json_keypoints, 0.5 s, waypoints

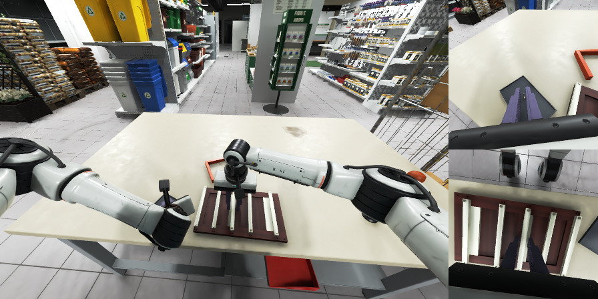R 471 -6 26, 1 0 -100, 3 100 0, 23. L 451 234 47, 61 43 -67, 57 -82 -1, 13. Base. Head 4 38. Camera 156 6 540, 79 6 -61, 7 -100 0
{"right": {"points": [469.9, -6.6, 146.1, 470.1, -27.9, 26.1, 471.6, 15.4, 26.2]}, "left": {"points": [378.2, 182.4, 127.5, 460.4, 220.2, 46.9, 441.4, 247.4, 47.1]}, "base": [0.0, 0.0, 0.000], "head": [0.070, 0.662]}

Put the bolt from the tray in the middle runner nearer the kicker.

{"right": {"points": [469.9, -7.7, 164.8, 470.0, -20.6, 44.7, 471.4, 8.0, 45.0]}, "left": {"points": [378.1, 184.1, 128.5, 460.4, 219.4, 46.6, 441.4, 250.1, 48.6]}, "base": [0.0, -0.1, 0.000], "head": [0.069, 0.662]}
